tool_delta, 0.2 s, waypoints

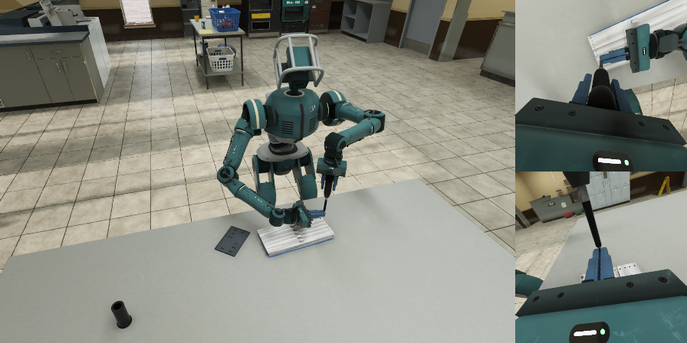R 279 903 983, 95 15 28, 28 0 -96, 2. L 288 758 986, 0 100 0, -97 0 24, 35. Base. Camera 999, 0 57 82, 100 0 0

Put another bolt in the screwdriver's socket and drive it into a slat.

R501500500500500500498 L500500505500500500465 B500500500
